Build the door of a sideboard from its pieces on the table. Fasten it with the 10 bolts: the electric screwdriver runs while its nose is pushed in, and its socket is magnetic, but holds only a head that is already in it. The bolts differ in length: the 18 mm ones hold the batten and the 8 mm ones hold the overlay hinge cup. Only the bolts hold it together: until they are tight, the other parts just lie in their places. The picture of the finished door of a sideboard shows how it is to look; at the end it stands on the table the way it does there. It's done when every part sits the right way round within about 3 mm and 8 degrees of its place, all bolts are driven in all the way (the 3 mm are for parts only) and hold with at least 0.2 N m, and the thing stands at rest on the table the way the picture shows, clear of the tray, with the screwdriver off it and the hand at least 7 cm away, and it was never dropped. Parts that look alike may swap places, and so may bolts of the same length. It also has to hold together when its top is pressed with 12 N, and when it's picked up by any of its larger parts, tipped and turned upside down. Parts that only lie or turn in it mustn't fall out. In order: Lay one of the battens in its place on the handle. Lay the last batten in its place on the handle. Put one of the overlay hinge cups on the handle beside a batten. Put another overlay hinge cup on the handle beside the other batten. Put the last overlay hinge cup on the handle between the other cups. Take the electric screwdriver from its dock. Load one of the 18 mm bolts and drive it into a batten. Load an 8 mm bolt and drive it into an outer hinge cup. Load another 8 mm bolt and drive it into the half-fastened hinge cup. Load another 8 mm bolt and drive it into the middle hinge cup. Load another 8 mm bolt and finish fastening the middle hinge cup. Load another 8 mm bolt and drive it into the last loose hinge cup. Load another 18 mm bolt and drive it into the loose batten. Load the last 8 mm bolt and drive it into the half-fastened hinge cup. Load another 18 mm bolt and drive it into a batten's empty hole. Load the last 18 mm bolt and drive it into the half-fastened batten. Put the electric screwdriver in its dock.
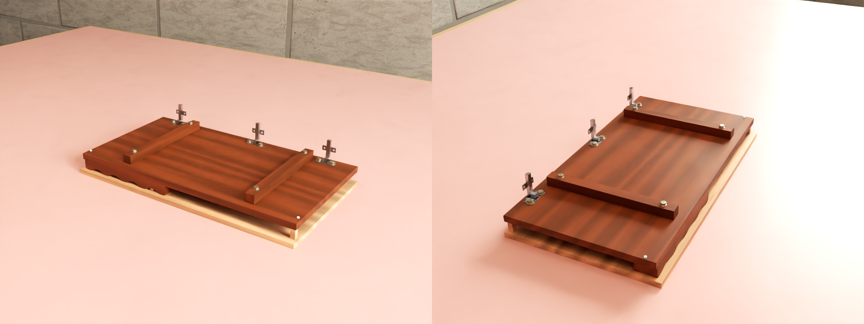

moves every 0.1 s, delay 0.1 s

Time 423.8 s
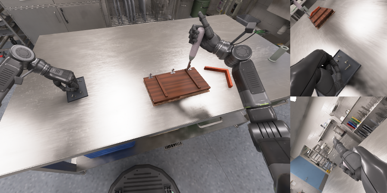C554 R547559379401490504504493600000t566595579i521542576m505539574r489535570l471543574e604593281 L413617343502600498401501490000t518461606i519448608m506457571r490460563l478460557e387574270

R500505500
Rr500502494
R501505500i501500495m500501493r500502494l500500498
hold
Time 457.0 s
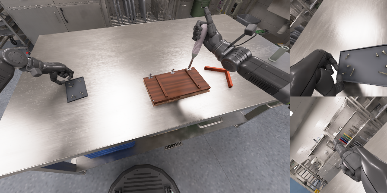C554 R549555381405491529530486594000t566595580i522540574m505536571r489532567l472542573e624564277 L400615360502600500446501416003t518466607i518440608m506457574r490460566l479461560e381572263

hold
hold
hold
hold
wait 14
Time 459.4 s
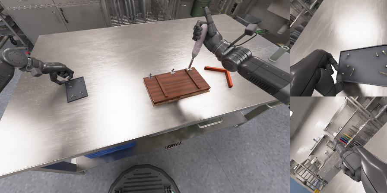C554 R549555381405491529530486594000t566595580i522540574m505536571r489532567l472542573e624564277 L400615360502600500446501416003t518466607i518440608m506457574r490460566l479461560e381572263

hold
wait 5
R500499501
R500500503
R500502504
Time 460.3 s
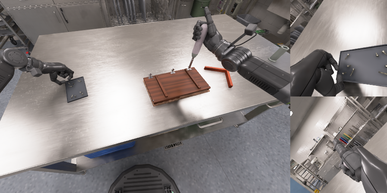C554 R549555382405491529530486594000t566595580i522540574m505536571r489532567l472542573e624564277 L400615360502600500446501416003t518466607i518440608m506457574r490460566l479461560e381572264

R500502503
R500503502
R500503501
R500503499
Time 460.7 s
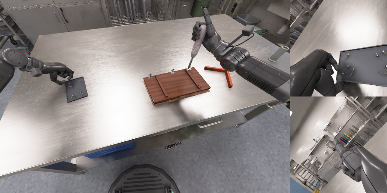C554 R549557383405491529530486594000t566595580i522540574m505536571r489532567l472542573e623564278 L400615360502600500446501416003t518466607i518440608m506457574r490460566l479461560e381572263

R500502498
R500500498
R500500499
R500500499
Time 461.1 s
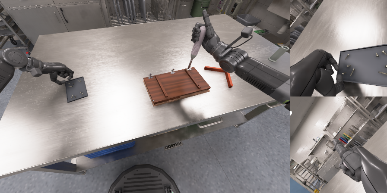C554 R549558383405491529530486594000t566595580i522540574m505536571r489532567l472542573e623564278 L400615360502600500446501416003t518466607i518440608m506457574r490460566l479461560e381572263

R499501499
R499501499
R500501498
R500501498
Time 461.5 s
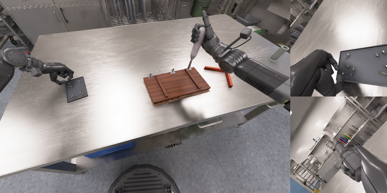C554 R549559384405491529530486594000t566595580i522540574m505536571r489532567l472542573e622565278 L400615360502600500446501416003t518466607i518440608m506457574r490460566l479461560e381572263

R500502498
R500498499
hold
hold
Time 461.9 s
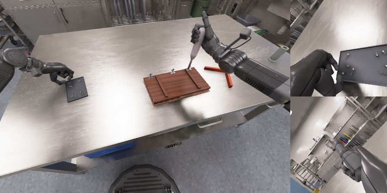C554 R549559384405491529530486594000t567595580i522540574m505536571r489532567l472542573e622565278 L400615360502600500446501416003t518466607i518440608m506457574r490460566l479461560e381572264

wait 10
R500499499
hold
R500499500
hold
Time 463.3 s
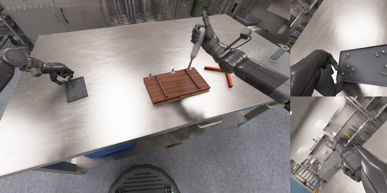C554 R549559384405491529530486594000t567595580i522540574m505536571r489532567l472542573e622565278 L400615360502600500446501416003t518466607i518440608m506457574r490460566l479461560e381572263

hold
R500499498
hold
R500498498
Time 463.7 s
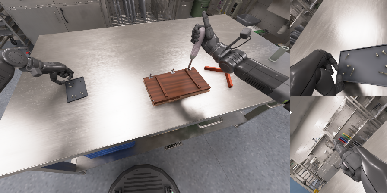C554 R549559384405491529530487594000t567595580i522540574m505536571r489532567l472542573e622565278 L400615360502600500446501416003t518466607i518440608m506457574r490460566l479461560e381572264

hold
hold
R500499498
hold
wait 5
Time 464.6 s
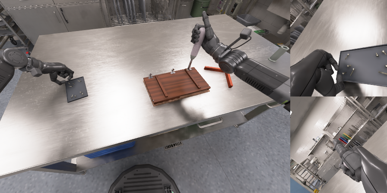C554 R549559384405491529530486594000t567595580i522540574m505536571r489532567l472542573e622565278 L400615360502600500446501416003t518466607i518440608m506457574r490460566l479461560e381572264

hold
hold
hold
hold
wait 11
